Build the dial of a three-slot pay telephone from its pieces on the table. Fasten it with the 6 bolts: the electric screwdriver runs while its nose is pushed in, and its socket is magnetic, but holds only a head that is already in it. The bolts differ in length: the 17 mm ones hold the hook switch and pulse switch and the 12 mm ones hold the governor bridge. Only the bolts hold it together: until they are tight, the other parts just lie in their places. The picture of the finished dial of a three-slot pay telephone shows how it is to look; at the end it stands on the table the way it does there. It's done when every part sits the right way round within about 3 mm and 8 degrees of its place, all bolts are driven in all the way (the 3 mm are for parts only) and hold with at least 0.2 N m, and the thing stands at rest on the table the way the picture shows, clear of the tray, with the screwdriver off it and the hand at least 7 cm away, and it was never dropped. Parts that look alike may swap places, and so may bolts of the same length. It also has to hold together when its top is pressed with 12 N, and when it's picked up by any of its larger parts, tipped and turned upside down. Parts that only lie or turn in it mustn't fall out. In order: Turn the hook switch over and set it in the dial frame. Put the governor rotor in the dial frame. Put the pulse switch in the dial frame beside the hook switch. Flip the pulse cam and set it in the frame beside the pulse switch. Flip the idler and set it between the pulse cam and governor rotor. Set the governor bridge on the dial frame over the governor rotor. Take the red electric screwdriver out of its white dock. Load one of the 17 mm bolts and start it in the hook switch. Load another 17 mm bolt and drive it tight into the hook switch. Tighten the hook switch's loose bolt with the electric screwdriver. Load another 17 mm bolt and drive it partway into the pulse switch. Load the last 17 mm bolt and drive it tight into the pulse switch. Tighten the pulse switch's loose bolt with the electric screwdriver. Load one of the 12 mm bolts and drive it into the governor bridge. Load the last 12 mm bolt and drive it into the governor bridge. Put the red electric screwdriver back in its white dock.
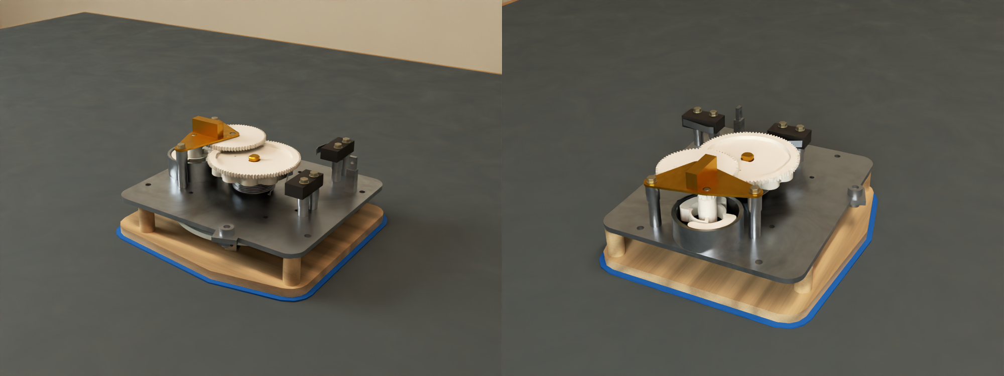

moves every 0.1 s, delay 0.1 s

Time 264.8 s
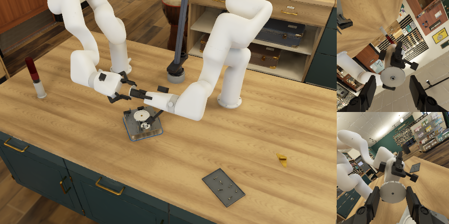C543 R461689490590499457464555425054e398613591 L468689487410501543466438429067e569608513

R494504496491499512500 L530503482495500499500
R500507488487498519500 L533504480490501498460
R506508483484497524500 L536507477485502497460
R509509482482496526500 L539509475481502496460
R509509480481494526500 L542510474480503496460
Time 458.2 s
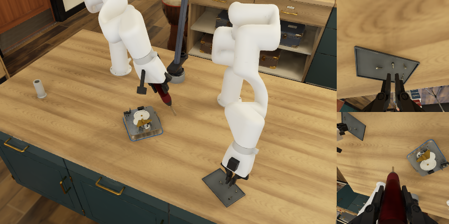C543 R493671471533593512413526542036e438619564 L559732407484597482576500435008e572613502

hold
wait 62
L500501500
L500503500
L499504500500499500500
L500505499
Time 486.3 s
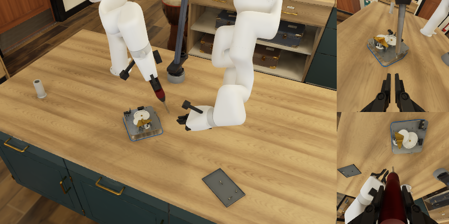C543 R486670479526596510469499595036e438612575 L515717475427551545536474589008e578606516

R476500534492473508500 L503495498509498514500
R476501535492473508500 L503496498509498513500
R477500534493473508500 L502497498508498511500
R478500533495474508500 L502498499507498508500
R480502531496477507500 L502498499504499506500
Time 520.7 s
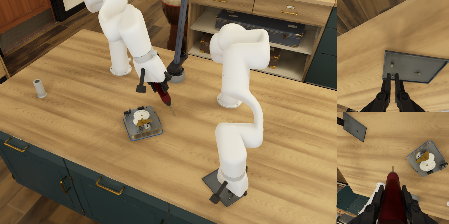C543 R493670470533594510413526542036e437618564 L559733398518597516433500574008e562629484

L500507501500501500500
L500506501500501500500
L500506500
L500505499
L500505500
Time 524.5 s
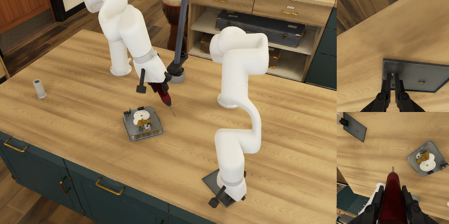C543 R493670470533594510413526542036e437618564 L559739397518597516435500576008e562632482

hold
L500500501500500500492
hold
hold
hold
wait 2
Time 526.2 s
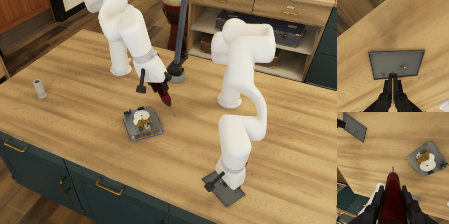C543 R493670470533594510413526542036e437618564 L553727405503598521448483584002e566624488

L473491533506518528500
L475490533504517529500
L476490536503517530500
L478491536501515530500
L478491538500514530500
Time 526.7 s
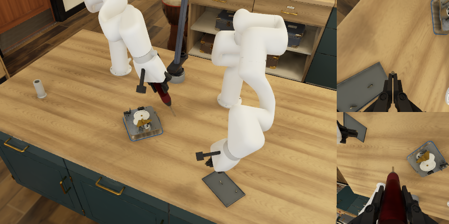C543 R493670470533594510413526542036e437618564 L540722423463586535493460592002e575617494

L479490540498513529500
L480489543497511526500
L482489546497508522500
L484489549497506519500
L486489550498504513500
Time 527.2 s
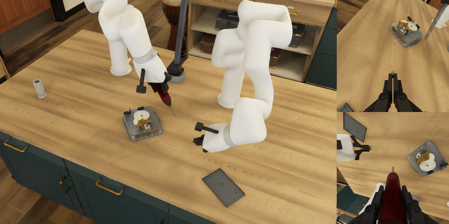C543 R493670470533594510413526542036e437618564 L529716447435564542530471591002e581612503

L489491547499502507500
L490493543
L490497535
L487502526
L485508517
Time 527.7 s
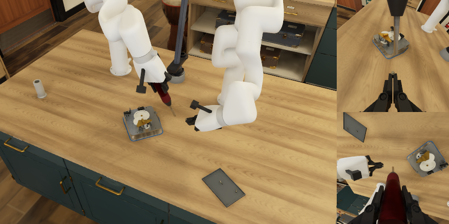C543 R493670470533594510413526542036e437618564 L523713470431558542535476591002e579605520

L484510512
L485511509
L488509507
L492506505
L496503502
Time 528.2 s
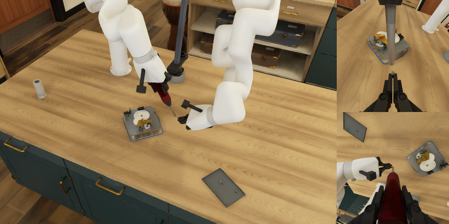C543 R493670470533594510413526542036e437618564 L515718475431558543535475590002e577605520

hold
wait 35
R501500500
R502502501
R502503502
R502503501
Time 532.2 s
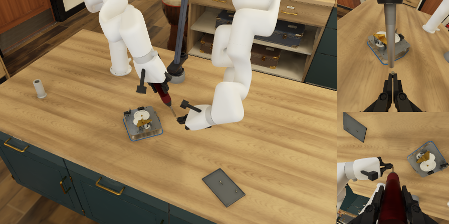C543 R493671470533594510413526542036e437618564 L514718476431558543535475590002e577605520

R502503500
R502504501
R502503501 L500499500
R501501500
R501501501
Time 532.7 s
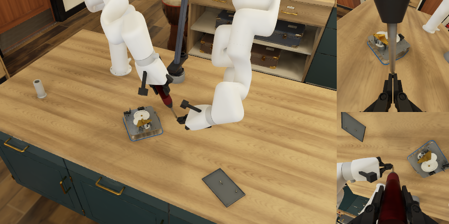C543 R494673471533594510413526542036e438618565 L514718476431558543535475590002e577605520

R501502501
R501502500
R501501500 L500500500
R501503501
R500498500 L500499500
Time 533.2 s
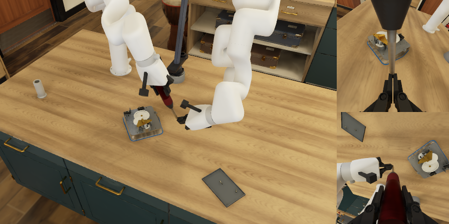C543 R495674471533594510413526542036e438618565 L515718476431558543535475590002e577605520

hold
hold
hold
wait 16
R500499501
R501500501
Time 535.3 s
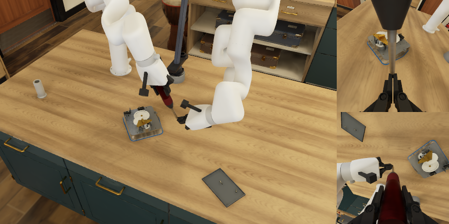C543 R495674471533594510413526542036e438618565 L515718476431558543535475590002e577605520

hold
R501501500
hold
R501500501
hold
R501501501500501500500
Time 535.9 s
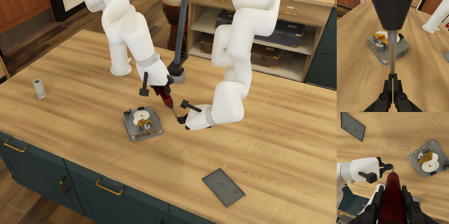C543 R495674471532594510413526542036e438618565 L515718476431558543535475590002e577605520

R500501501503506500500
R500500500505513501500
R501500500506516502500
R501500500506516502500
R500499500506516502500
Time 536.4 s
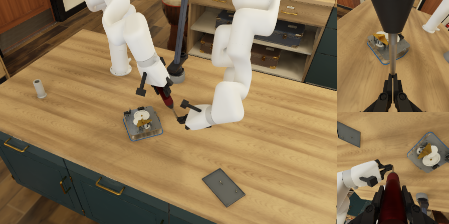C543 R496675471532594510422520560036e438618565 L515718476431558543535475590002e577605520

R500500500506516502500
R501500500506516502500
R500500500506516502500
R500500500506516502500
R500500500506516502500
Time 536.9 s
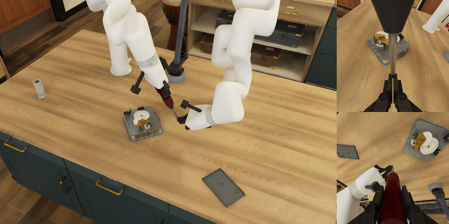C543 R495675471532594511444509583036e440618565 L515718476431558543535475590002e577605520

R501500500506516502500
R500500500506517502500
R501500501506516502500
R500500500506516502500
R500500500506516502500
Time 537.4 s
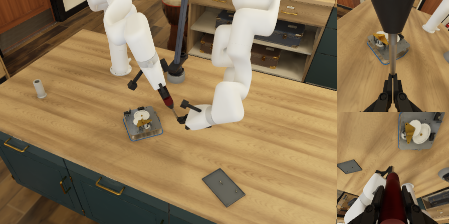C543 R495675471531594512473497596036e441618565 L515718476431558543535475590002e577605520

R501501500506515502500
R501500500504510501500
hold
hold
hold
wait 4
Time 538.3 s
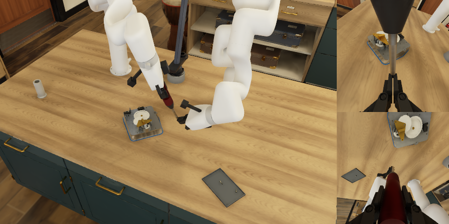C543 R495675471531594512491490599036e441619564 L515718476431558543535475590002e577605520

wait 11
L499500500500500500514
L499500500500500500503
R500499501 L500499500
R498496499
R496491498
R494485499499499500500
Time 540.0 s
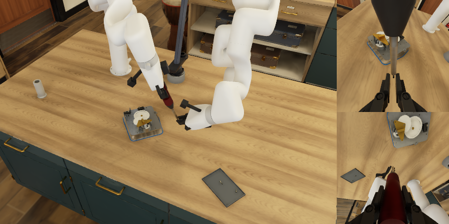C543 R495675471531594513490490599036e441619564 L514718476431558543535476590007e576605520

R491486504498496501500 L500500500501500501500
R486488512495490502500 L500500500502499503500
R482493522493483503500 L501499499503499505500
R480497530491478505500 L502498499506499507500
R478500535491475506500 L503496498508498510500
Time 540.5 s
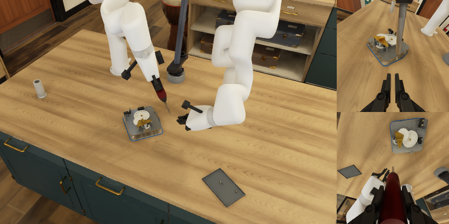C543 R488670478525596510471498596036e439614571 L515718476427553544536474590008e577605518

R477500536491474506500 L504496498510498512500
R476501536492473507500 L503496498510498513500
R479500536493473507500 L502496498509499512500
R480500536494473508500 L502496499509499510500
R479500534495474508500 L502497499507499508500
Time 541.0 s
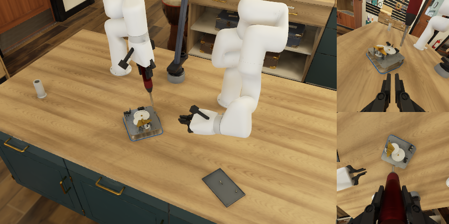C543 R476671498509600503428505569036e436604595 L516715475417528549539467586008e581610505

R483502529496479506500 L501498499
R489506521498485505500 L500499500501500502500
R494509513499491503500
R498512506500496501500
R500510501 L500500500
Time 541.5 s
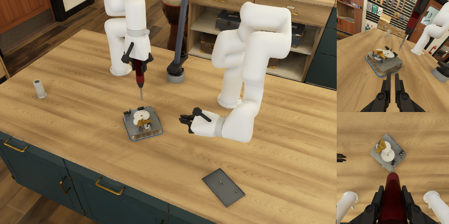C543 R470674510499600498410500544036e435603611 L517715474415521549541465584008e582613500

R501507500
R501504500
hold
hold
hold
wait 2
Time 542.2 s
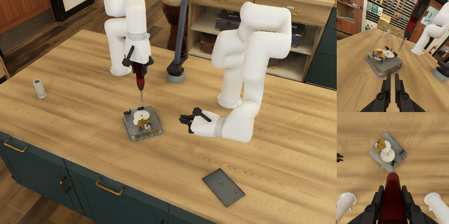C543 R470678510499600498410500543036e435603611 L517715474415521549541465584008e582613500

hold
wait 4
R500499500500500501500
hold
hold
hold
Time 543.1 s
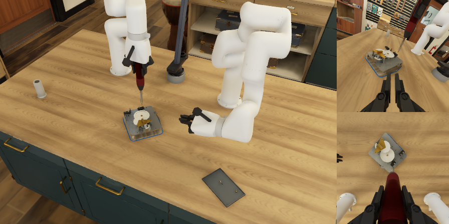C543 R470678510499600498410499543036e435603611 L517715474415521549541465584008e582613500

hold
hold
hold
hold
hold
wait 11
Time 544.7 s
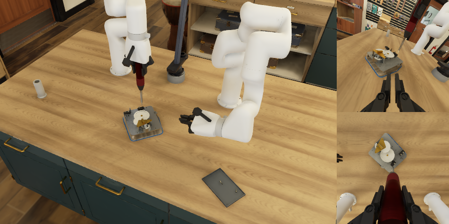C543 R470678510499600498410500543036e435603611 L517715474415521549541465584008e582613500

hold
hold
hold
hold
hold
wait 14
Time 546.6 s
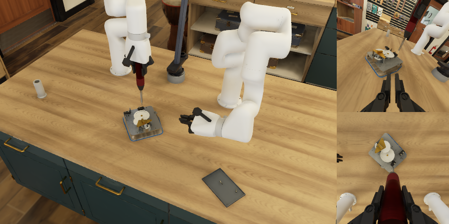C543 R470678510499600498410500543036e435603611 L517715474415521549541465584008e582613500

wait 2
R500500499
R499501498
R499502497
R499502497
R500502499
R500502499
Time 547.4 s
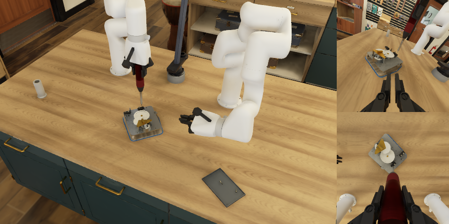C543 R469679509499600498410500543036e435603610 L517715474415521549541465584008e582613500

R500502499
R500502500
R500501500
R500501500
R500499500
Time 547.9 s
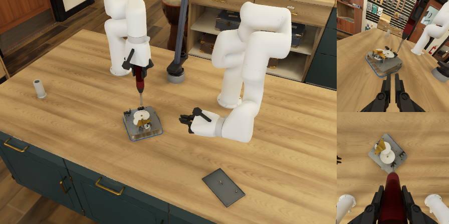C543 R470680509499600498410500543036e435603610 L517715474415521549541465584008e582613500

hold
hold
hold
hold
hold
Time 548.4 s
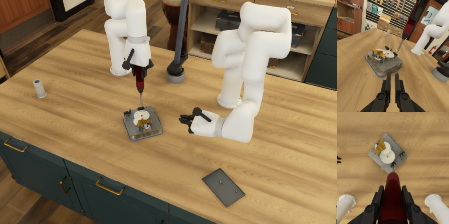C543 R469680509499600498410500543036e435603610 L517715474415521549541465584008e582613500

hold
hold
hold
hold
R500499501
hold
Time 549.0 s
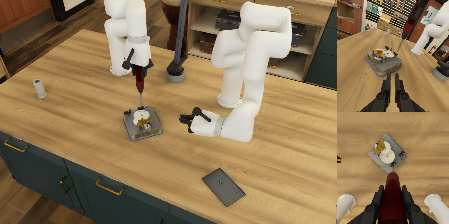C543 R469680509499600498410500543036e435603610 L517715474415521549541465584008e582613500

R501499501
R501499500
R501499500
R501500500
hold
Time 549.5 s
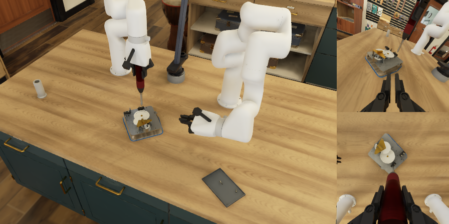C543 R470680509499600498410499543036e435603610 L517715474415521549541465584008e582613500

R501499501
R500499502
hold
R499499500
R499499499
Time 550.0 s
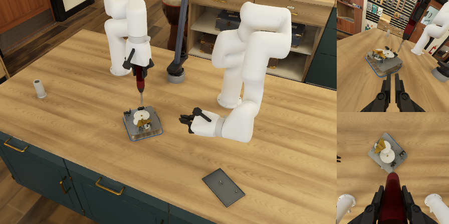C543 R470680510499600498410499543036e435603610 L517715474415521549541465584008e582613500

R498499499
R499499499
R500499499
R500499498
R501499499
